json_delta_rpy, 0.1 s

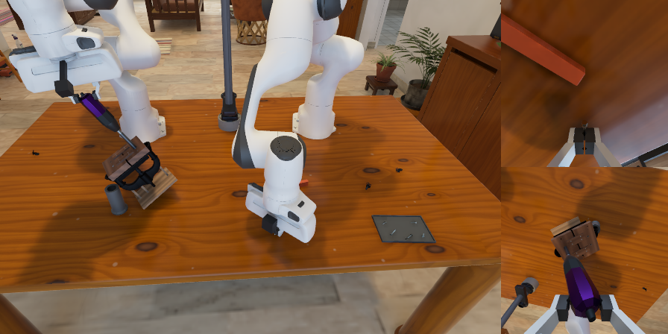R 446 -336 359, -7 9 -99, 19 -98 -10, 33. L 601 121 22, 0 0 -100, 68 74 0, 2. Camera 1118 3 669, -78 6 -63, 7 100 1

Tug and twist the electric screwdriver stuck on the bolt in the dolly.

{"right": {"position": {"x": 0.0, "y": 0.1, "z": 0.0}, "grip": 0.30}, "left": {"position": {"x": -0.2, "y": 0.2, "z": -0.9}, "grip": 0.00}}
